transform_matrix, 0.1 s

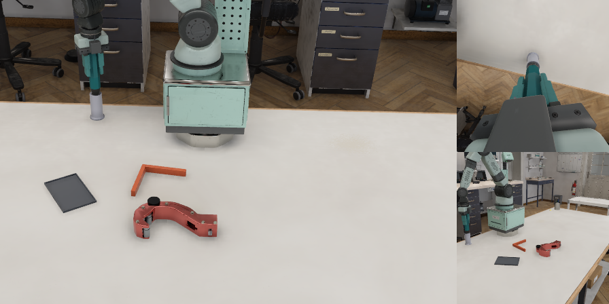R -78 -358 173, 1 1 -100, 44 -90 0, 32. Camera 1730 -38 1091, -83 6 -56, 4 100 5
matrix: 0.897 0.443 0.008 -0.078 0.443 -0.897 0.006 -0.358 0.010 -0.002 -1.000 0.173; gripper: 0.032

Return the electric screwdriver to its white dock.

matrix: 0.896 0.444 0.009 -0.078 0.443 -0.896 0.006 -0.358 0.011 -0.002 -1.000 0.173; gripper: 0.058
